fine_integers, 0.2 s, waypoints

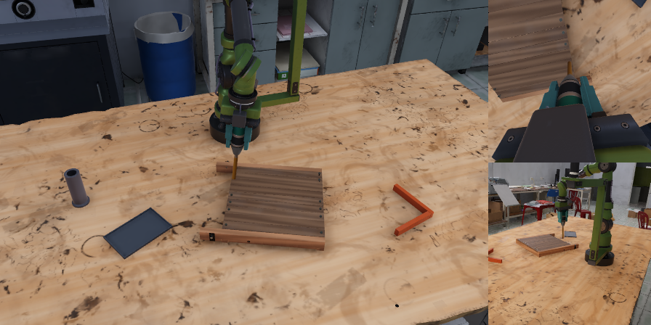R 295 -79 178, -3 -9 -100, -40 -91 9, 35. Camera 1163 -335 857, -74 23 -64, 30 95 0
29501,-7857,17830,29833,-6280,-168,3538

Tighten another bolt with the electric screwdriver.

26293,-7663,18053,30725,-6419,50,68
